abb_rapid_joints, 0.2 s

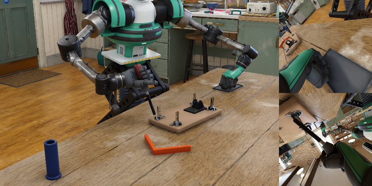R joints 41 65 -42 69 -11 80 -37, 554 -327 199, 74 61 28, -55 79 -27, 0, tips 35 63 103, 20 37 70, 6 35 70, -9 31 65, -22 29 64. L joints 49 50 -47 80 98 -87 -88, 459 255 0, -6 3 -100, 28 96 1, 4, tips 18 -33 106, 18 -61 108, 6 -43 74, -10 -40 66, -22 -39 59. Torso joints 223. Base. Camera 1612 -1289 594, -73 60 -31, 64 77 -1
T_ROB_R: MoveAbsJ [41.0,65.2,-42.0,69.0,-11.2,79.6,-37.2], vmax, fine, tool0;
T_ROB_R: g_MoveTo 0.0;
T_ROB_R: Set_thumb [35.4,63.3,102.6];
T_ROB_R: Set_index [20.1,36.7,69.7];
T_ROB_R: Set_middle [5.6,35.4,69.5];
T_ROB_R: Set_ring [-8.9,30.7,65.2];
T_ROB_R: Set_little [-21.5,29.4,63.6];
T_ROB_L: MoveAbsJ [48.6,50.2,-47.4,80.1,98.0,-87.3,-87.9], vmax, fine, tool0;
T_ROB_L: g_MoveTo 3.5;
T_ROB_L: Set_thumb [17.7,-33.3,106.1];
T_ROB_L: Set_index [18.0,-60.6,107.8];
T_ROB_L: Set_middle [6.2,-43.1,73.8];
T_ROB_L: Set_ring [-9.6,-39.8,66.1];
T_ROB_L: Set_little [-21.6,-39.5,59.1];
Set_torso [223.1];
Set_base [0.0,0.0,0.0];

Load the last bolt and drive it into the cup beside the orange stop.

T_ROB_R: MoveAbsJ [41.0,65.4,-42.0,69.3,-11.2,79.4,-36.9], vmax, fine, tool0;
T_ROB_R: Set_thumb [34.6,65.0,101.7];
T_ROB_R: Set_index [21.6,43.7,55.7];
T_ROB_R: Set_middle [5.8,42.4,56.6];
T_ROB_R: Set_ring [-10.1,41.7,54.2];
T_ROB_R: Set_little [-22.4,39.5,48.6];
T_ROB_L: MoveAbsJ [48.3,50.2,-47.4,80.0,98.0,-87.1,-88.1], vmax, fine, tool0;
T_ROB_L: g_MoveTo 3.7;
T_ROB_L: Set_thumb [17.7,-33.1,106.2];
T_ROB_L: Set_index [17.8,-60.8,107.9];
T_ROB_L: Set_middle [6.1,-43.1,73.6];
T_ROB_L: Set_ring [-9.6,-39.9,65.8];
T_ROB_L: Set_little [-21.5,-39.5,59.1];
